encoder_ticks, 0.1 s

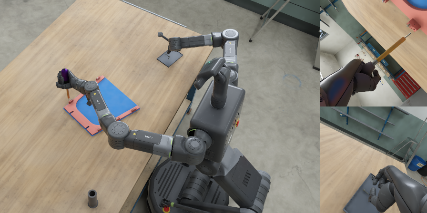R joints 84 77 -87 109 44 -94 132, 465 -509 45, 24 -4 -97, -5 -100 3, 0, tips 17 36 107, 19 58 108, 6 43 74, -10 40 66, -21 39 60. L joints 94 17 -93 56 8 -36 -8, 831 141 186, 83 55 -11, -53 83 17, 0, tips 35 -62 104, 20 -35 71, 6 -34 71, -9 -30 67, -21 -29 65. Torso joints 192. Base. Camera 2 1030 1631, 17 -57 -80, -89 -43 12
3006,2922,1058,3286,2552,975,3545,0,17,36,107,19,58,108,6,43,74,-10,40,66,-21,39,60,3114,2239,987,2690,2137,1639,1960,0,35,-62,104,20,-35,71,6,-34,71,-9,-30,67,-21,-29,65,192,0,0,2048

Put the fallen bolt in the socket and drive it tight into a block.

2992,2915,1052,3279,2542,985,3555,0,17,36,106,18,59,108,6,43,74,-10,40,66,-21,39,60,3116,2240,987,2692,2144,1638,1957,0,34,-64,103,21,-44,57,5,-43,56,-10,-40,51,-21,-40,47,192,0,0,2048
